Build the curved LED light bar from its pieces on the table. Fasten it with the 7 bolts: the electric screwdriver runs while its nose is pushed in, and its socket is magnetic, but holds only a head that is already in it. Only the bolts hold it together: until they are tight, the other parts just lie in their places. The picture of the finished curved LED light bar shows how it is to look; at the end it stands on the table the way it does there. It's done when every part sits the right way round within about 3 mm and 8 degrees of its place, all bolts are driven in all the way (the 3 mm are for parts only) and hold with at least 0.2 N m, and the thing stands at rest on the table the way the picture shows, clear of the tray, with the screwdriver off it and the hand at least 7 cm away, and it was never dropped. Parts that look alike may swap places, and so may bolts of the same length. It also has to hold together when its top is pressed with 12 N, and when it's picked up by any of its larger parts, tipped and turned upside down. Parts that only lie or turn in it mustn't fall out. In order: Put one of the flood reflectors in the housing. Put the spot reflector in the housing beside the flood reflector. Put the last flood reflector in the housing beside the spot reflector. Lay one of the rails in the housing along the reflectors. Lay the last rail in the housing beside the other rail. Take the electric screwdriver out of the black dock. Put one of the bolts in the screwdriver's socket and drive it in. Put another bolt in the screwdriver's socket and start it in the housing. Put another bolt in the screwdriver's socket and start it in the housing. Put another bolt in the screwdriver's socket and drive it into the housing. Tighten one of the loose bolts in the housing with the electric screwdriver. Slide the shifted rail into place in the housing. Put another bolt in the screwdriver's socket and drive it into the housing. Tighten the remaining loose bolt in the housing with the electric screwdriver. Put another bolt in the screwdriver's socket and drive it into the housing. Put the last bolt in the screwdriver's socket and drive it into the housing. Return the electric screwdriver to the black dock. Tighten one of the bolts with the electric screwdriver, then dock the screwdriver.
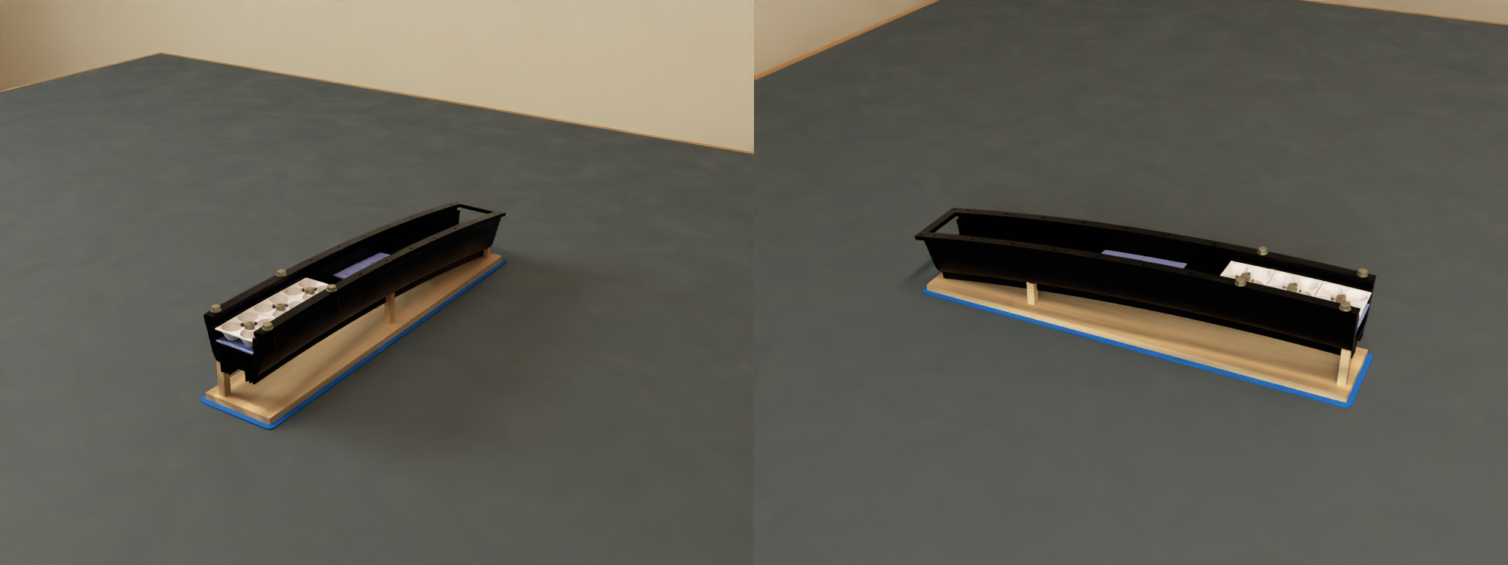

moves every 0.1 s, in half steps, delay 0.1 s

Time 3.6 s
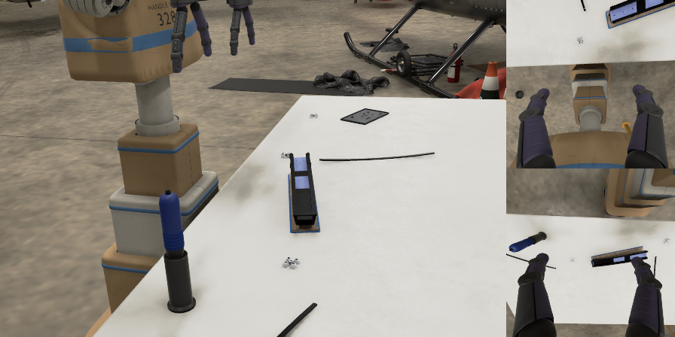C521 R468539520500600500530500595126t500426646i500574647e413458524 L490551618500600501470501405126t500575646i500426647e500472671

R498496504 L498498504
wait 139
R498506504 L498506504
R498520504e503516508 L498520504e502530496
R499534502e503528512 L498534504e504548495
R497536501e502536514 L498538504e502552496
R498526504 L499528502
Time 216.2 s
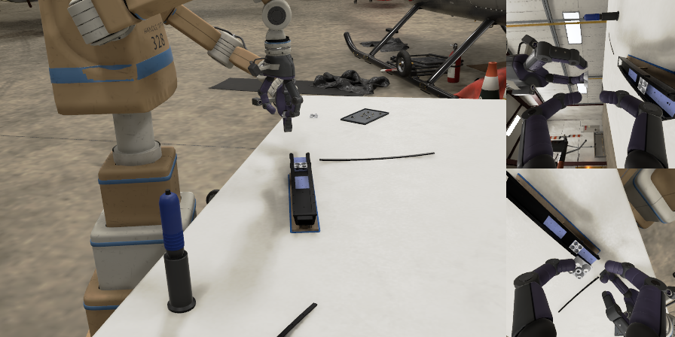C521 R510586574500600499437501577040t500471630i500528631e490496528 L515587585501499400499600499024t500521630i500480631e473565693

L497496501 B501503500
B501504500
B502506500
B503507500
B503507500
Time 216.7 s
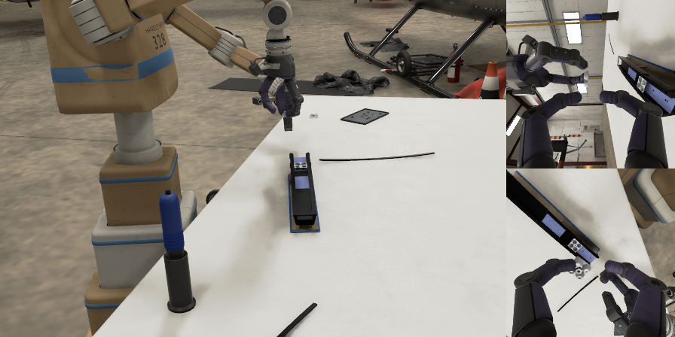C521 R510586575500600499437501577040t500472630i500528631e491496530 L516587586501499400500600499024t500521630i500480631e474565695

B503508500
B503509500
B503510500
Rt500499501 B503510500
B503511500
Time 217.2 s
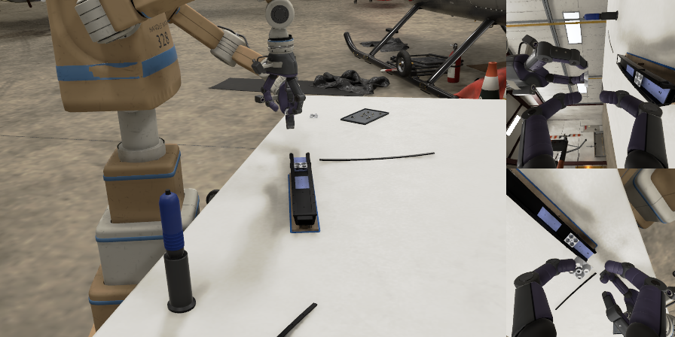C521 R512586580500600499437501577040t500472630i500528631e492496534 L517587591501499400499600499024t500521630i500480631e475565699

Rt500499500 B504511500
B504510500
B503510500
B503510500
Rt500501500 B503509500
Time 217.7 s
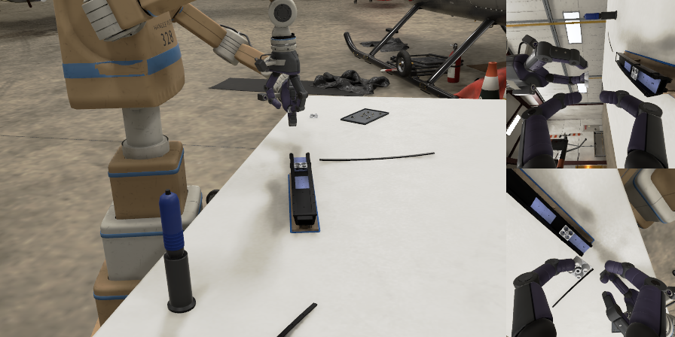C521 R514587585500600499437501577041t500471631i500528631e494496540 L519587596501499400499600499024t500521630i500480631e477565704

B503509500
B503508500
B503507500
B502506500
B501505500
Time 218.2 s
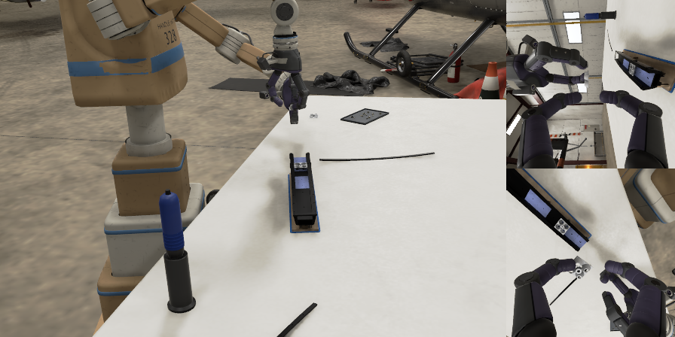C521 R515586590500600499437501577040t500471631i500528631e496496544 L521587601501499400499600499024t500521630i500480631e478565709

B501503500
B501502500
Rt500500499
hold
B500502500
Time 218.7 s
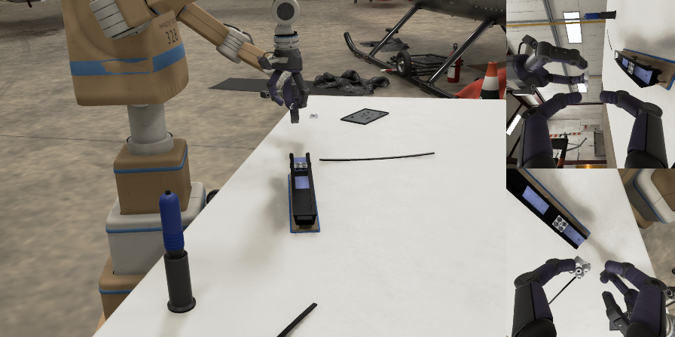C521 R516586591500600499437501577040t500471630i500528631e496496545 L521587602501499400499600499024t500521630i500480631e479565710

B501503500
B502504500
B502505500
B502506500
B502507500
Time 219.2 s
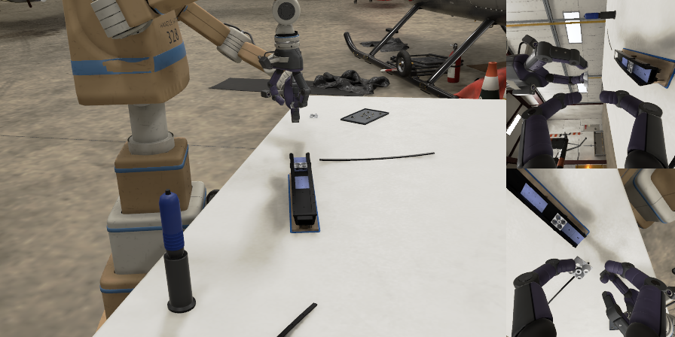C521 R516586593500600499437501577040t500471630i500528631e497496547 L522587604501499400499600499024t500521630i500480631e479565712

B503508500
Rt500500501 B503509500
B503510500
B503511500
B504510500
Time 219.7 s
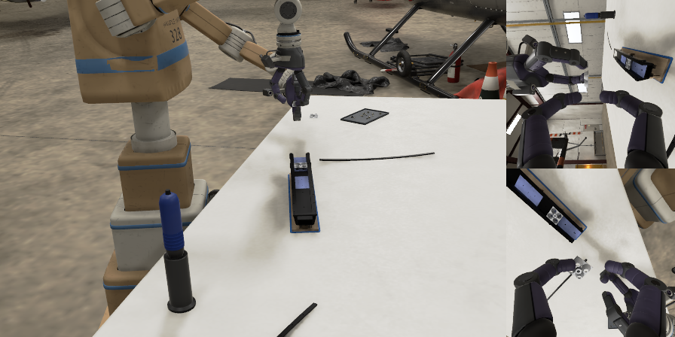C521 R517586597500600499437501577040t500471631i500528631e498496551 L523587608501499400499600499024t500521630i500480631e481565716

B504510500
B504511500
B503510500
B503510500
B503509500
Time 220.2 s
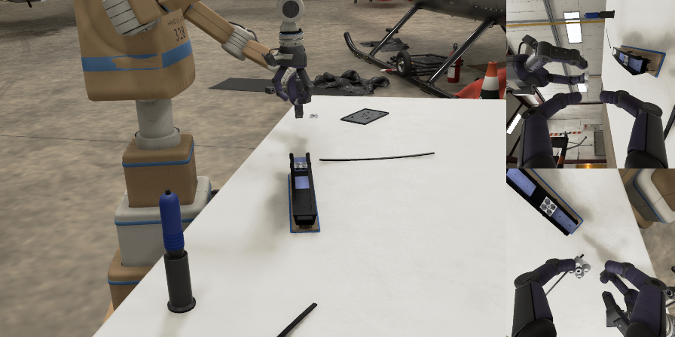C521 R519586603500600499437501577040t500471631i500528631e500496557 L525587614501499400499600499024t500521630i500480631e483565722

B503509500
B503508500
B503508500
Rt500500499 B502506500
B502505500
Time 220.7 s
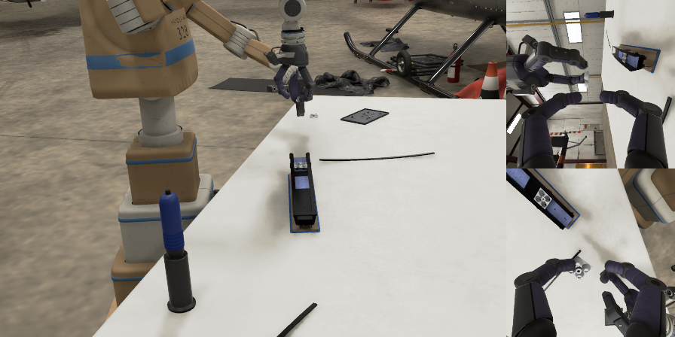C521 R521586607500600499437501577040t500471631i500528631e501496561 L526587618501499400499600499024t500521630i500480631e484565726

B501504500
B501503500
hold
hold
B500501500
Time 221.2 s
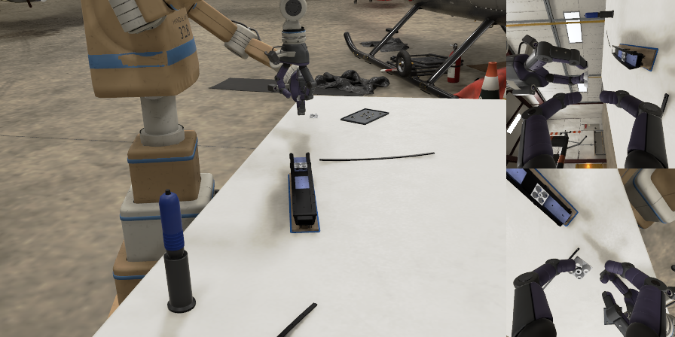C521 R521586609500600499437501577040t500471630i500528631e502496563 L527587620501499400499600499024t500521630i500480631e485565728

B501503500
B501504500
B502505500
B502506500
Rt500500501 B502507500
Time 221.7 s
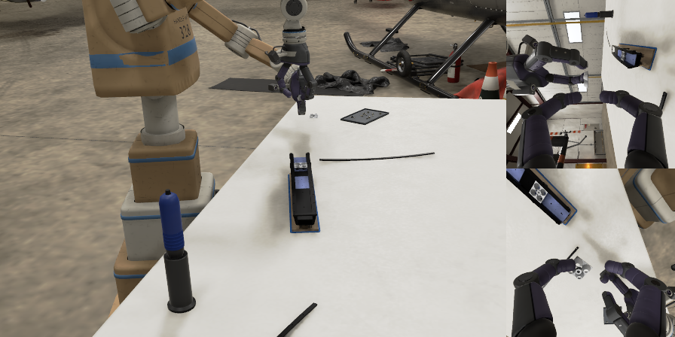C521 R522586611500600499437501577040t500471630i500528631e502496565 L527587621501499400499600499024t500521630i500480631e485565729

B503508500
B503509500
B503509500
B503510500
B504510500
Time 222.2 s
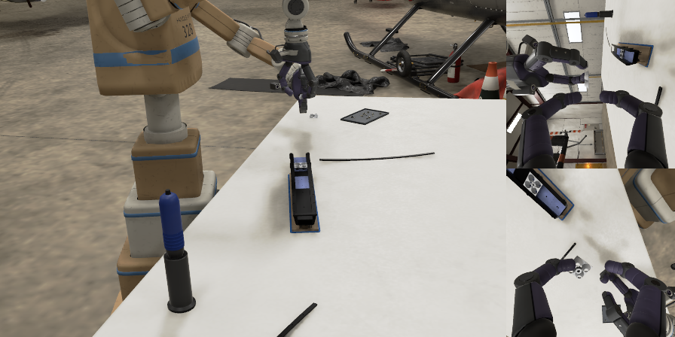C521 R523586615500600499437501577040t500471631i500528631e504496569 L529587626501499400499600499024t500521630i500480631e486565734

B504510500
B504510500
B503510500
B503510500
Rt500500499 B503510500
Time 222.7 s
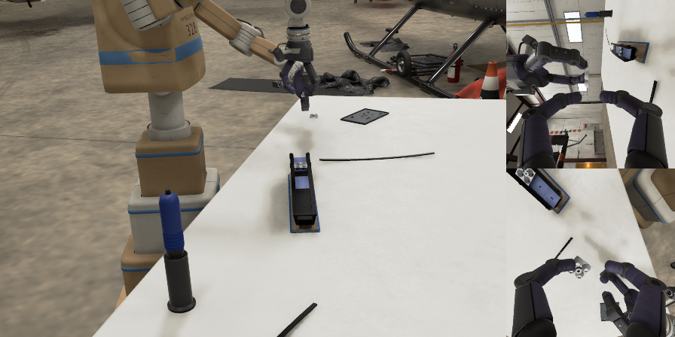C521 R525586620500600499437501577040t500471631i500528631e506496574 L530587631501499400499600499024t500521630i500480631e488565739

B503509500
B503509500
B503508500
B502507500
B502505500
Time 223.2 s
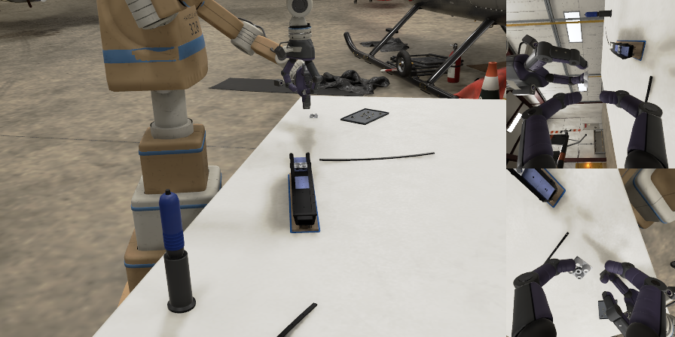C521 R526586625500600499437501577040t500471630i500528631e507496579 L532587636501499400499600499024t500521630i500480631e490565744

B501504500
B501503500
hold
hold
B500501500
